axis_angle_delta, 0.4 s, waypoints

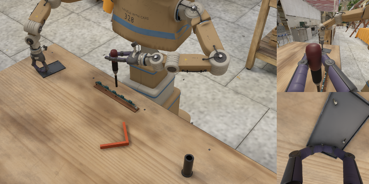R 443 -467 4, 0 0 -100, -14 99 0, 0, tips 0 -7 130, 0 6 130. L 363 20 274, 13 -99 -10, -99 -14 2, 10, tips 0 -10 149, 0 -36 157. Base. Camera 1352 844 1178, -61 -42 -67, -56 83 -1

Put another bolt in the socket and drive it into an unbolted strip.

right position: -1.0 3.0 1.9; rotation: 0.50 -0.23 -0.84 17.5; thumb: 0.0 0.2 -0.2; index: 0.0 -0.4 -0.3
left position: 0.0 0.0 0.1; rotation: 0.29 -0.95 0.05 0.1; gripper: 0.0; thumb: 1.1 -4.6 -3.8; index: -1.1 5.8 -1.5
